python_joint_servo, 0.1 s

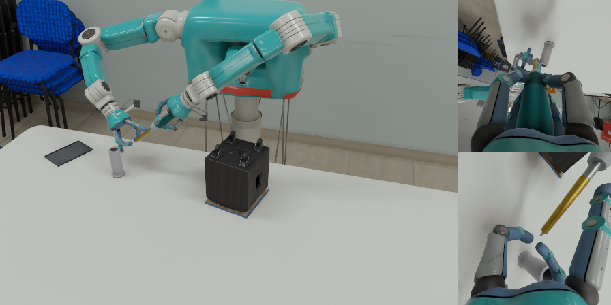R joints -2 78 -20 117 -75 42 -144, 359 -331 869, 30 64 -71, 91 -42 0, 10, tips 0 -12 111, 96 0 109, 0 12 111, -96 0 109. L joints 112 10 -110 83 -4 13 91, 373 -215 978, -9 -74 -67, 43 58 -70, 26, tips 0 20 122, 20 0 122, 0 -20 122, -21 0 122. Torso joints 459. Base. Camera 1589 264 1693, -82 -17 -55, -20 98 -1
right.servo_j([-0.029, 1.363, -0.348, 2.043, -1.316, 0.741, -2.513])
right.gripper.move(0.010)
right.move_thumb(0.000, -0.012, 0.111)
right.move_index(0.096, 0.000, 0.109)
right.move_middle(0.000, 0.012, 0.111)
right.move_ring(-0.096, 0.000, 0.109)
left.servo_j([1.961, 0.168, -1.927, 1.450, -0.068, 0.226, 1.597])
left.gripper.move(0.026)
left.move_thumb(0.000, 0.020, 0.122)
left.move_index(0.020, 0.000, 0.122)
left.move_middle(0.000, -0.020, 0.122)
left.move_ring(-0.021, 0.000, 0.122)
torso.move(0.459)
base.move(0.000, 0.000, 0.000)

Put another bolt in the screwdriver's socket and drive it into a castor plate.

right.servo_j([-0.030, 1.363, -0.348, 2.043, -1.316, 0.740, -2.513])
right.gripper.move(0.011)
left.servo_j([1.963, 0.170, -1.927, 1.452, -0.068, 0.226, 1.597])
left.gripper.move(0.011)
left.move_thumb(0.001, -0.010, 0.102)
left.move_index(-0.022, 0.003, 0.084)
left.move_middle(0.002, 0.020, 0.090)
left.move_ring(0.019, 0.003, 0.089)
